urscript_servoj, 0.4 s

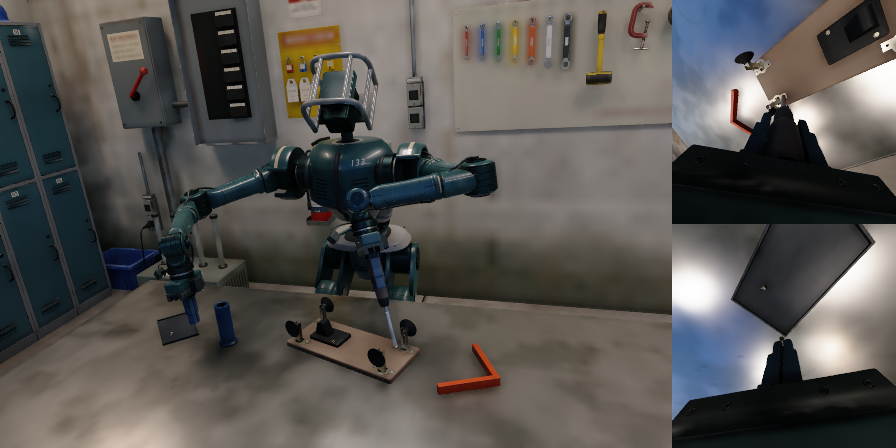R joints 78 47 -83 76 -93 78 111, 562 -288 49, 9 14 -99, -99 -11 -10, 2. L joints 101 43 -100 114 -107 94 10, 476 211 153, 33 28 -90, -79 -44 -42, 35. Torso joints 309. Base. Camera 1493 541 677, -87 -36 -32, -35 93 -10
servoj([1.3529, 0.8212, -1.4436, 1.3212, -1.6206, 1.3592, 1.9375]) # right
rq_move(251) # right
servoj([1.7603, 0.7502, -1.7391, 1.9844, -1.8750, 1.6459, 0.1787]) # left
rq_move(173) # left
set_torso([0.309])
set_base([0.000, 0.000, 0.0000])

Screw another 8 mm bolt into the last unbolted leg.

servoj([1.3048, 0.9148, -1.4041, 1.5760, -1.6131, 1.2517, 1.4042]) # right
rq_move(254) # right
servoj([1.7896, 0.7193, -1.7225, 2.0195, -1.8616, 1.7037, 0.2273]) # left
rq_move(255) # left
